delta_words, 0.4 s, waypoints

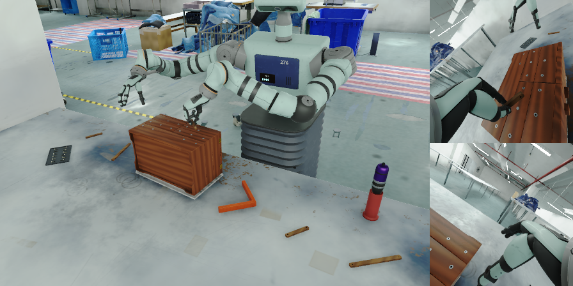R -333 477 1188, 4 92 -38, -56 -30 -77, 81, tips 13 -10 103, 18 89 104, 3 90 105. L -95 500 1047, -3 99 12, 95 -1 32, 0, tips 13 -33 104, 14 -46 105, 5 -38 53. Base. Camera 750, -2 49 87, 100 4 0

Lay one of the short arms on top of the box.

R right 1 tipaway 0t500500500m500500500 L left 34 down 20 away 10 ccw 1t501491497i501508497m500500500
